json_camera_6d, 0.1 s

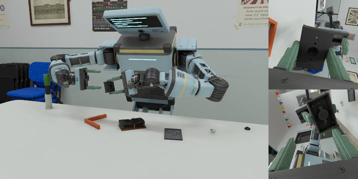R -181 -49 1089, 95 6 -31, 0 98 20, 70. L -112 -14 1046, -92 18 35, -18 -98 3, 51. Base. Camera 397, 0 -98 -20
{"right": {"position": [-0.181, -0.049, 1.089], "rotation": [-0.317, 0.191, -0.929, -0.001, 0.979, 0.202], "gripper": 0.070}, "left": {"position": [-0.112, -0.014, 1.046], "rotation": [-0.345, 0.035, -0.938, -0.182, -0.983, 0.030], "gripper": 0.051}, "base": [0.000, 0.000, 0.000]}

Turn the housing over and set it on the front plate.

{"right": {"position": [-0.169, -0.049, 1.086], "rotation": [-0.316, 0.191, -0.929, 0.001, 0.980, 0.201], "gripper": 0.070}, "left": {"position": [-0.091, 0.012, 1.046], "rotation": [-0.457, -0.099, -0.884, -0.361, -0.887, 0.286], "gripper": 0.036}, "base": [0.000, 0.000, 0.000]}
